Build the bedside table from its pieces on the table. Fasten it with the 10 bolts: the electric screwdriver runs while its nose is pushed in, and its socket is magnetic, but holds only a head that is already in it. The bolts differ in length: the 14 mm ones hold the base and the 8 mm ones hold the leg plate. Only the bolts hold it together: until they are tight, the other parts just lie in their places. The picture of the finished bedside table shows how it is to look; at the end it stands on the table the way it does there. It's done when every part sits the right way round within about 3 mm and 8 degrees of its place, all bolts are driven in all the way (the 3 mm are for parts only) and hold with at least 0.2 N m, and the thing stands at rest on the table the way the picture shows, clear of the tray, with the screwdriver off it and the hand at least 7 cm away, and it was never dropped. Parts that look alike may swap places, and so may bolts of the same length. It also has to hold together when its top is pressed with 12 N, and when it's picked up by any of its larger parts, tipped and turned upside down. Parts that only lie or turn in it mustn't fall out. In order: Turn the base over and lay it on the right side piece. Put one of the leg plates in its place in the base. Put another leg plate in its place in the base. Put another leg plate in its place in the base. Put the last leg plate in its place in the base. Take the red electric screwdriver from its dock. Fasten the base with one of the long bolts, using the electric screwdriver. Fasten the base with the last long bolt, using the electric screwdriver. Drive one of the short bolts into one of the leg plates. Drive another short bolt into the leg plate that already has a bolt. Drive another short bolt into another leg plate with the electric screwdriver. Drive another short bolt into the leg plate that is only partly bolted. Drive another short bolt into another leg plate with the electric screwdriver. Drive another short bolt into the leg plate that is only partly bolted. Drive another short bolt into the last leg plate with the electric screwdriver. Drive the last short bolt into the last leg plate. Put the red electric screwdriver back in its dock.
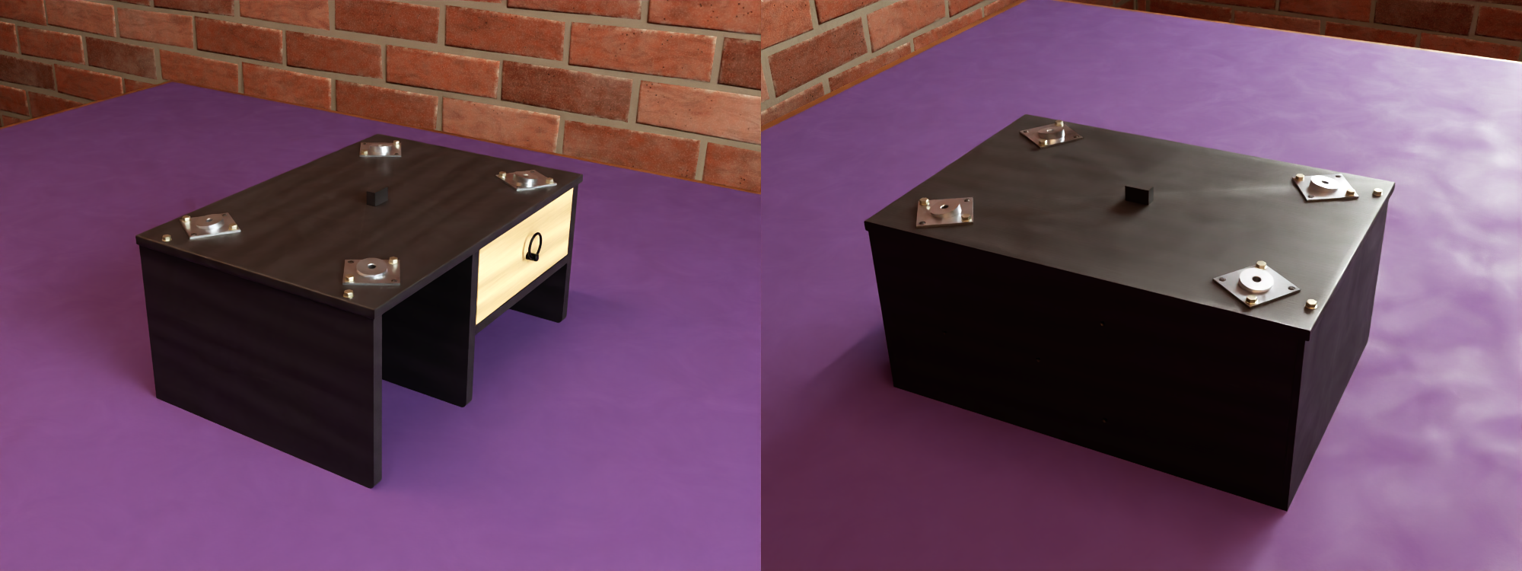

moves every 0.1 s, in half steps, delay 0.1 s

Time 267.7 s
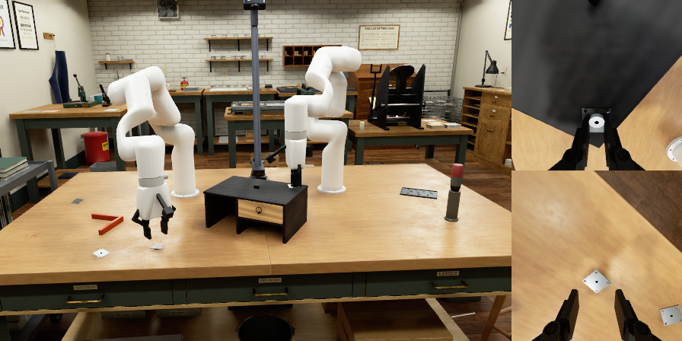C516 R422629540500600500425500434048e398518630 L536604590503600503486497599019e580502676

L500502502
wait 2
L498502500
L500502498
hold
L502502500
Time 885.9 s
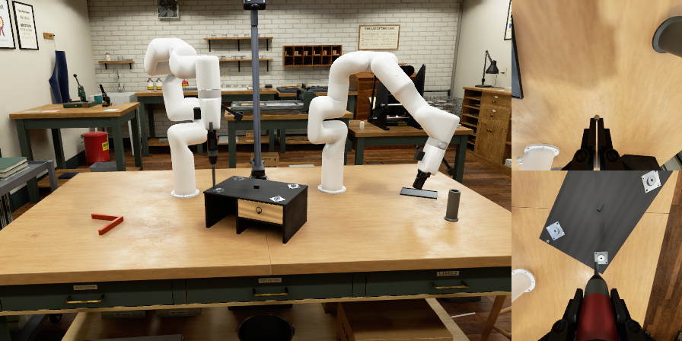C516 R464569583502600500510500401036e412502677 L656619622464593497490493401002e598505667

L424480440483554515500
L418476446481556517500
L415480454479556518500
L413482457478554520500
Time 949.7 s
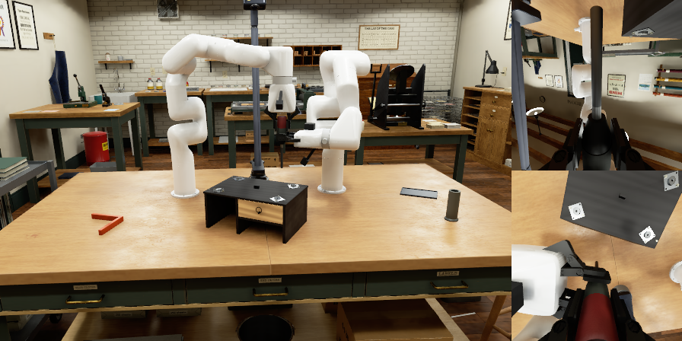C516 R525562628499600498401500514036e427502670 L524571628405500530470500405035e586502690

hold
hold
hold
R500500500
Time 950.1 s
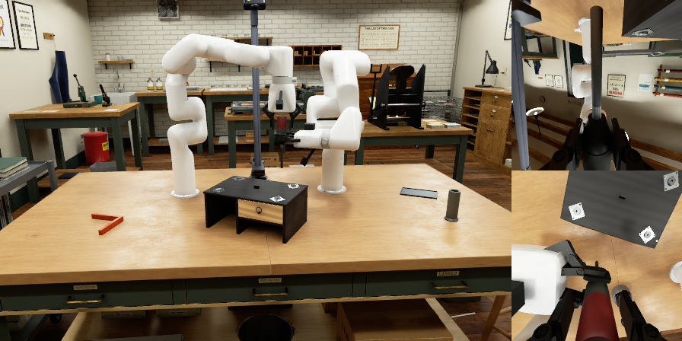C516 R525562628499600498401500514060e427502670 L524571628405500530470500405035e586502690

R500494500
R500486500
R500472500
R500458500
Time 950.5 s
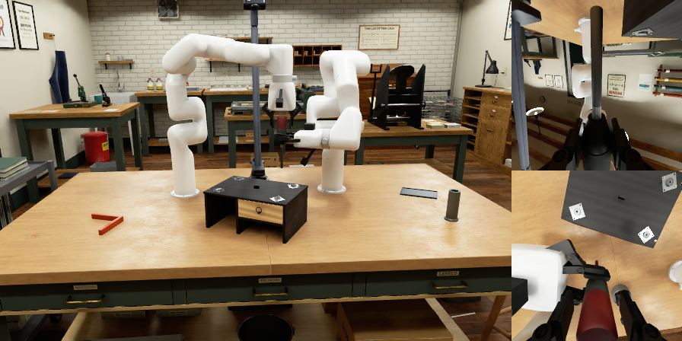C516 R525560628499600498401500514060e427502670 L524571628405500530470500405035e586502690

R496446498
R490446497
R474452496
R454466497
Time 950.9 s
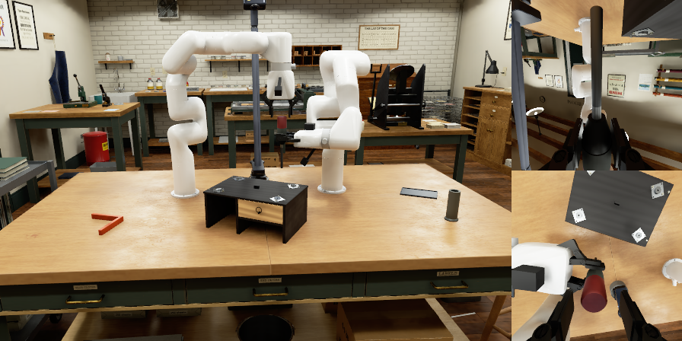C516 R522547627500600498401500514060e427502670 L524571628405500530470500405035e586502690

R432480495
R414490494
R412496493
R418498492e451508540
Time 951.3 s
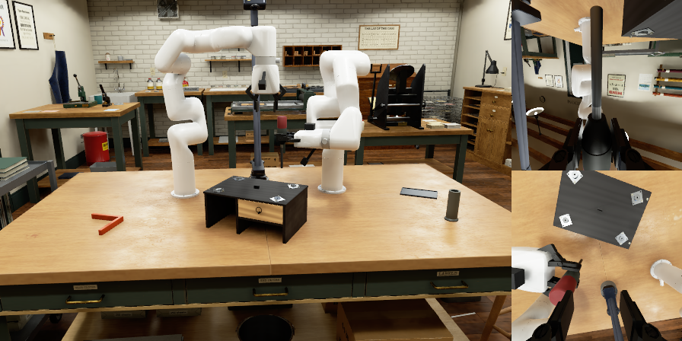C516 R508544626500600498401500514060e420502678 L524571628405500530470500405035e586502690

R434498495
R458498499
R480500501
hold
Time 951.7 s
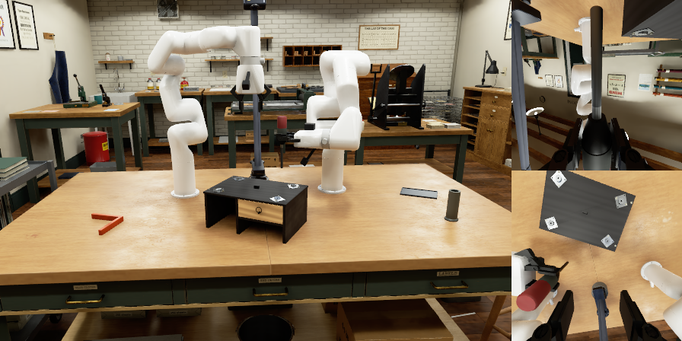C516 R496544626500600498401500514060e411504685 L524571628405500530470500405035e586502690

R498500500
hold
hold
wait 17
L502502500500502502500
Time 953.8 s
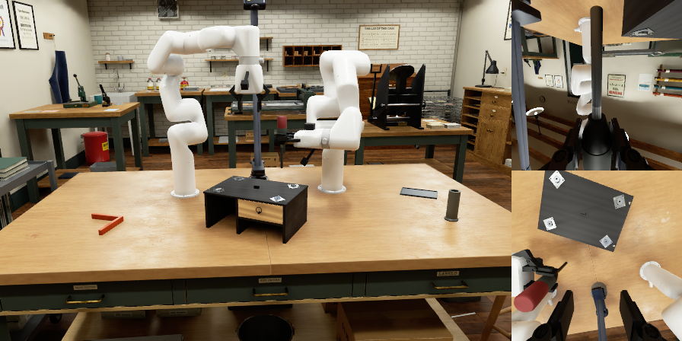C516 R495544625499600498401500514060e411504686 L524571628405500530470500405035e586502690

L508506505500506500500
L514512507500514500500
L519520507500520500500
L527526512502528500500
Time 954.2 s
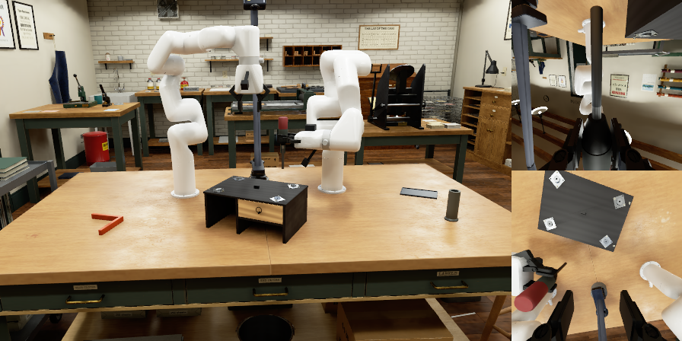C516 R495544625499600498401500514060e411504686 L526573629406500535465499406035e586502685

L539532511500534500500
L555538510500542500500
L572540507500548500500
L588542501502554500500e510534386
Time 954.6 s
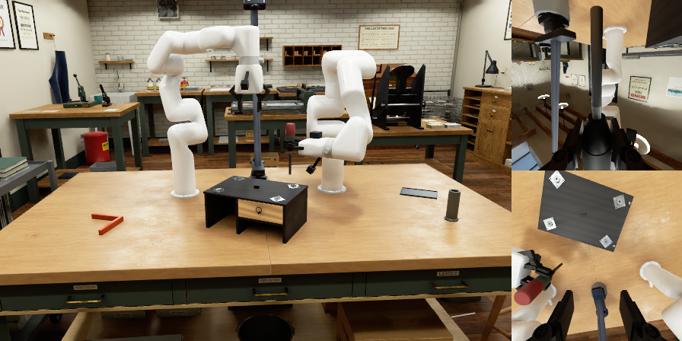C516 R495544625499600498401500514060e411504686 L534580631417500556444500417035e586503667

L601540492502558500500
L616536483500560502500
L626530471500564500500e517556409
L635524460500566500500
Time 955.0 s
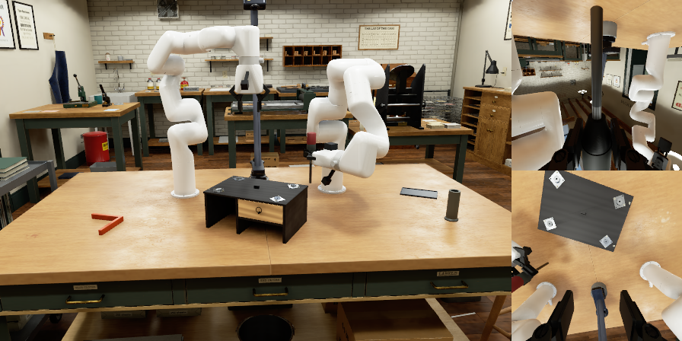C516 R495544625499600498401500514060e411504686 L556588630447500585415499447035e588512644

L638516450502564500500
L639508442502562500500
L633502438500558500500
L629494433500556500500
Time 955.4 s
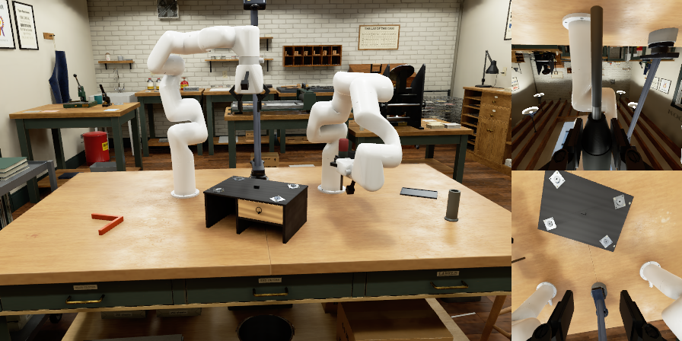C516 R495544625499600498401500514060e411504686 L586592620489499599401499489035e591524629

L627488433500550498500
L625486435500544498500
L635484440500538500500
L644482449502532500500
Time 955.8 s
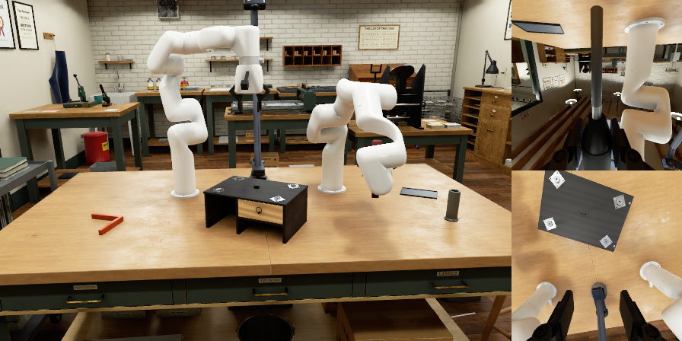C516 R495544625499600498401500514060e411504686 L614591606524500597403500524035e593531623

L657480460500526498500
L661478472500520498500
L658474482500516500500
L643474489500512500500
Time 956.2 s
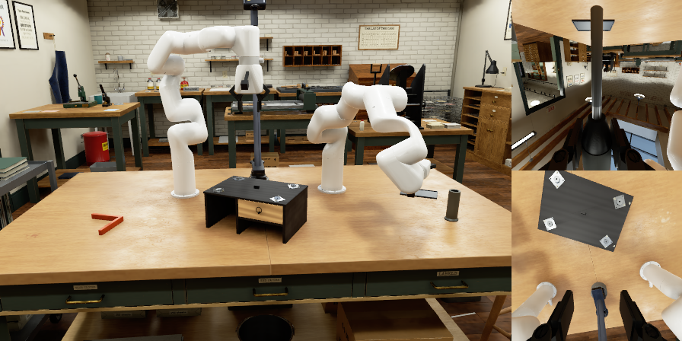C516 R495544625499600498401500514060e411504686 L651586596542500591409500542035e601535622

L625474495e542512505
L600476499
L572478501e532510506
L542486501
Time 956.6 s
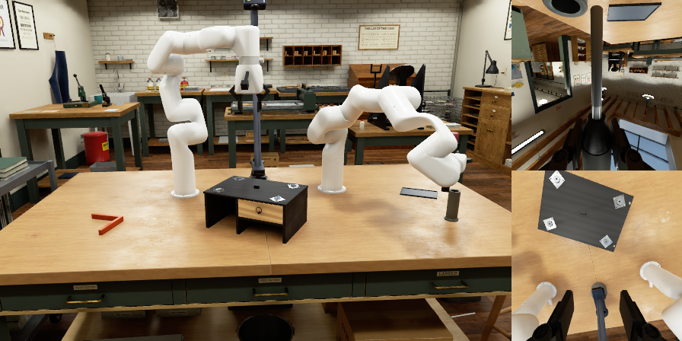C516 R495544625499600498401500514060e411504686 L674582595545500589411500545035e608538622

L520494501
hold
hold
L500498502
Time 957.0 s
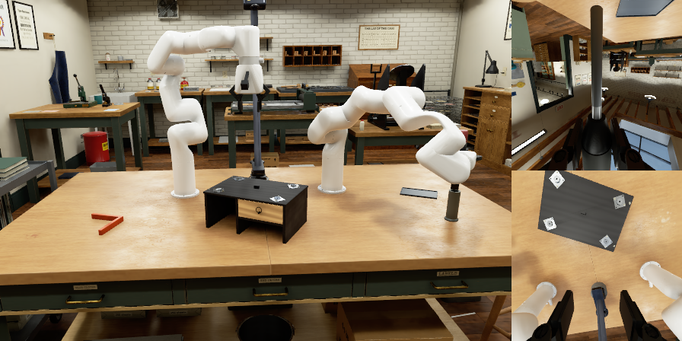C516 R495544625499600498401500514060e411504686 L679580595546500589411500546035e610538623

hold
hold
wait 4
L500504500
L498512500
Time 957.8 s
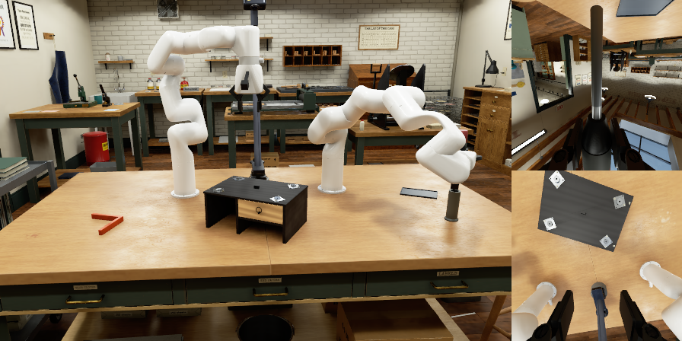C516 R495544625499600498401500514060e411504686 L679580596546500589411500546035e610538623

L498524498502500500500
L500532498
L500538500
L500538502
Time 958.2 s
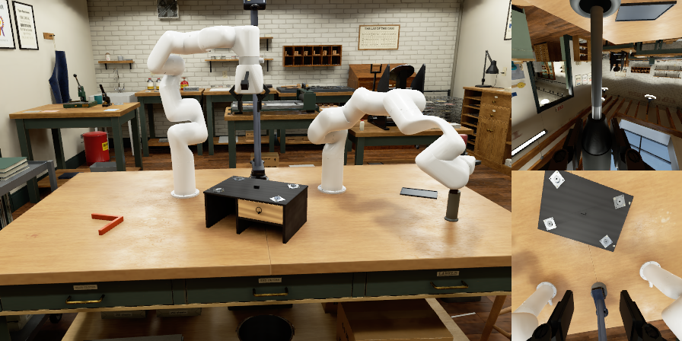C516 R495544625499600498401500514060e411504686 L679585595546499589411499546035e611541622

L500540502
L500540502
L500540500
L500542500
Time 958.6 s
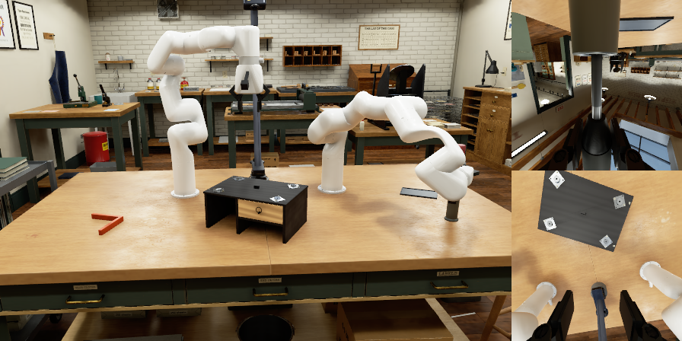C516 R495544625499600498401500514060e411504686 L679594596546499589411499546035e612545620

L500544500
L500540500
L500538498
L500534498
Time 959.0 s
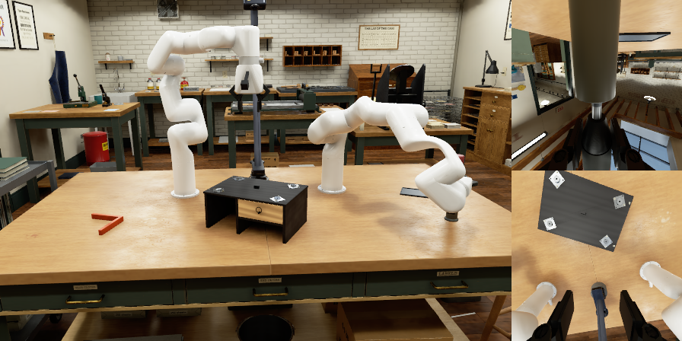C516 R495544625499600498401500514060e411504686 L679604596546499589411500546035e613551618

L500522500
L500510502
hold
hold
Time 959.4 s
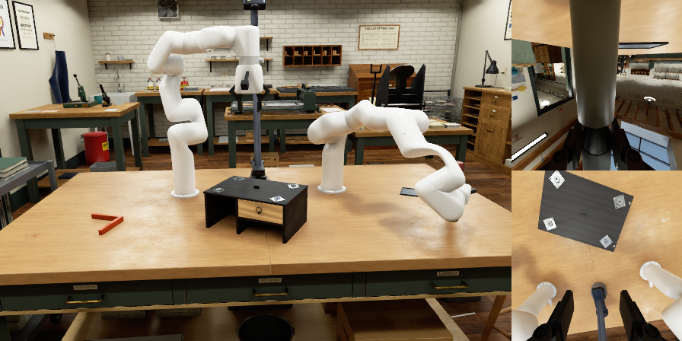C516 R495544625499600498401500514060e411504686 L679609596546499589411499546035e613553617

hold
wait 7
L500500500
L500502500
L500506500
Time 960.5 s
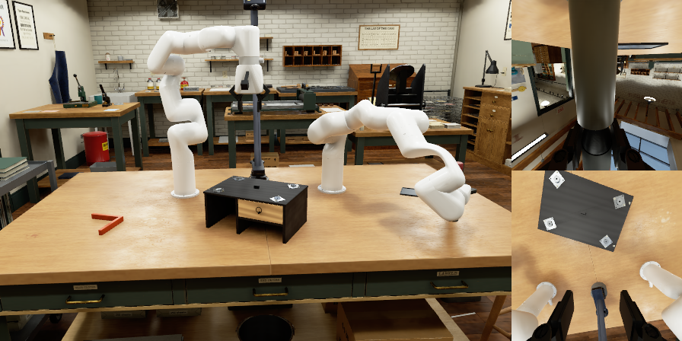C516 R495544625499600498401500514060e411504686 L679609596546499589411499546035e613553617

L500506498
L500506498
L500506500
L500506500
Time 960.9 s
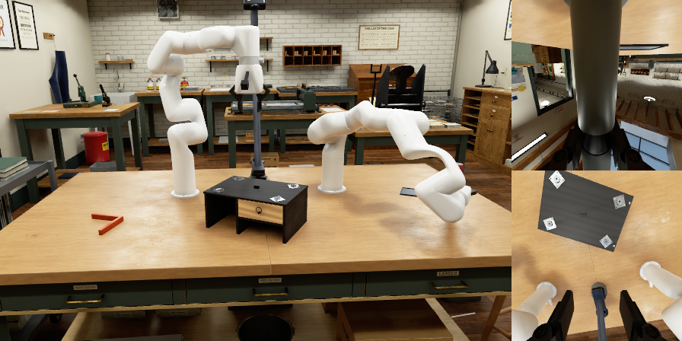C516 R495544625499600498401500514060e411504686 L679610596546499589411499546035e613554617

hold
L498502498
L498502498500500500524
hold
hold
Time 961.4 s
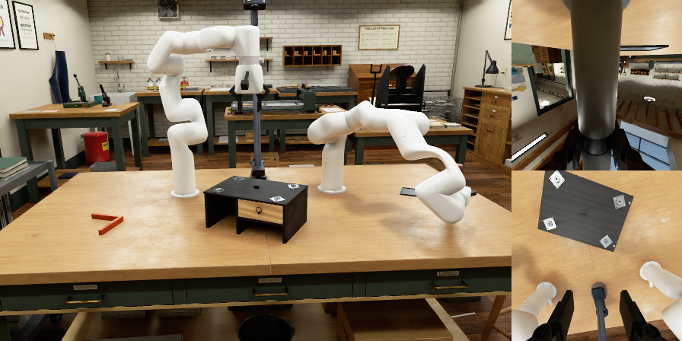C516 R495544625499600498401500514060e411504686 L680611596546499589411500546035e613554617

hold
hold
hold
L500498498
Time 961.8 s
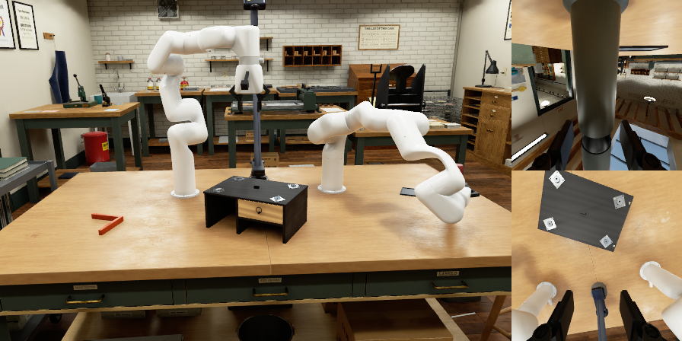C516 R495544625499600498401500514060e411504686 L679611596546499589411499546059e613555616

L497500492
L491500481
L480502466
L473500454
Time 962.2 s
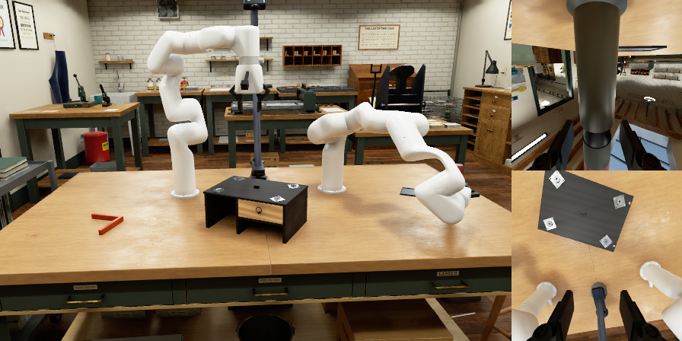C516 R495544625499600498401500514060e411504686 L678611594546499589411499546060e612556616

L470500448500500500500
L476500452
L481502462
L488502477
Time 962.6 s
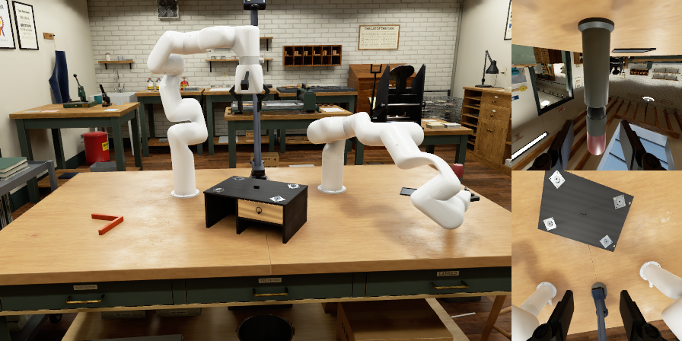C516 R495544625499600498401500514060e411504686 L673611583546500589411500546060e608568611

L497500490
hold
L502500500
hold
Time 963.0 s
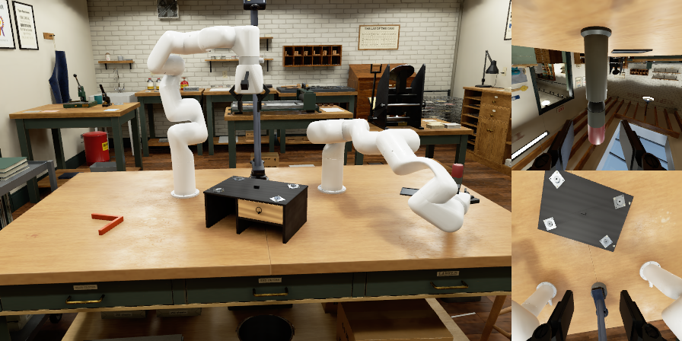C516 R495544625499600498401500514060e411504686 L671611580546499589411500546060e606574610

L500500500
hold
hold
hold
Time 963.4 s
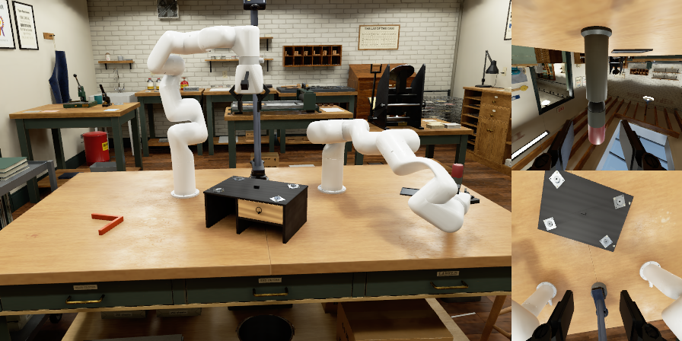C516 R495544625499600498401500514060e411504686 L671611580546499589411500546060e606575610

hold
hold
hold
hold
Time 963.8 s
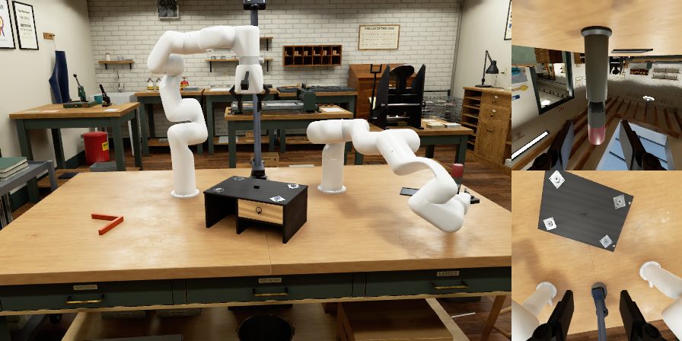C516 R495544625499600498401500514060e411504686 L671611580546499589411500546060e606575610

done
